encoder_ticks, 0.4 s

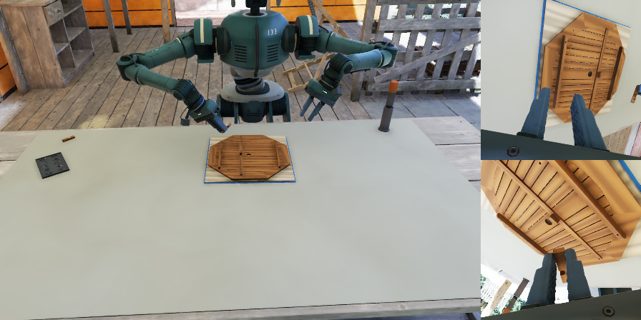R joints 65 65 -75 118 -74 60 -104, 382 -150 124, -3 63 -78, -56 -66 -51, 13. L joints 77 62 -74 117 -80 69 47, 422 158 186, 9 -51 -86, -12 -86 50, 26. Torso joints 343. Base. Camera 1610 -129 793, -83 3 -55, 5 100 -1
2793,2789,1191,3385,1209,2732,869,13,2930,2749,1209,3376,1143,2837,2581,26,343,0,0,2048

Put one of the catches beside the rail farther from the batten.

2824,2591,1198,3234,1240,2767,673,0,2912,2703,1178,3488,980,2647,2856,26,342,0,0,2048
